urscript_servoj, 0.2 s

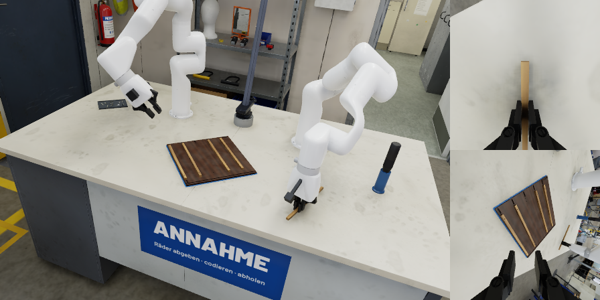R joints 45 -1 -54 127 36 76 140, 449 -259 200, -17 62 -76, -20 74 65, 30. L joints 119 -42 -122 117 -48 49 5, 562 390 35, 0 0 -100, -36 -93 0, 9. Camera 1533 415 805, -81 -26 -52, -35 93 7
servoj([0.7868, -0.0247, -0.9479, 2.2225, 0.6337, 1.3181, 2.4375]) # right
rq_move(169) # right
servoj([2.0847, -0.7268, -2.1325, 2.0429, -0.8435, 0.8594, 0.0827]) # left
rq_move(230) # left

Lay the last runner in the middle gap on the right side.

servoj([0.7911, -0.0111, -0.9420, 2.2154, 0.6419, 1.3221, 2.3727]) # right
servoj([2.0389, -0.6891, -2.0588, 2.0357, -0.7863, 0.9063, 0.0352]) # left
rq_move(254) # left
